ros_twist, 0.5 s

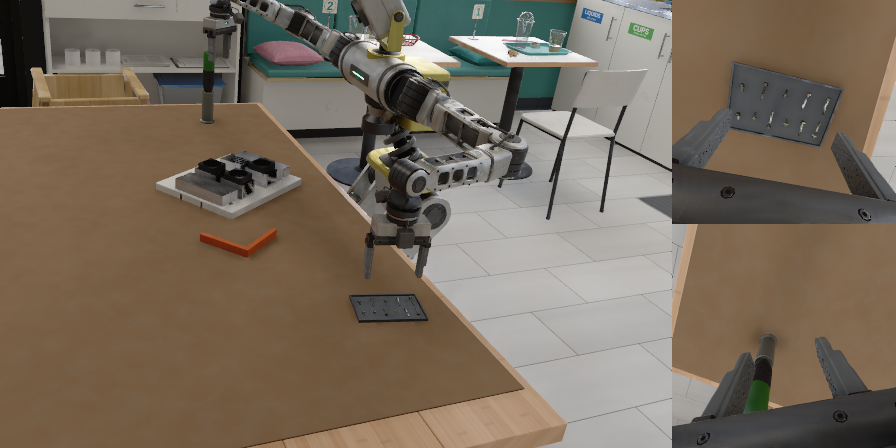R 360 -494 251, 0 1 -100, 78 62 0, 61. L 268 590 88, 0 0 -100, -98 19 0, 100. Base. Camera 946 1704 818, -39 -81 -44, -92 38 11

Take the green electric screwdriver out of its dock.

right_twist: {linear: {x: 0.003, y: -0.170, z: 0.051}, angular: {x: 0.01, y: 0.00, z: -0.57}}
right_gripper: {position: 0.061}
left_twist: {linear: {x: 0.000, y: 0.000, z: 0.000}, angular: {x: 0.00, y: 0.00, z: 0.00}}
left_gripper: {position: 0.100}
cmd_vel: {linear: {x: 0.000, y: 0.000}, angular: {z: 0.000}}
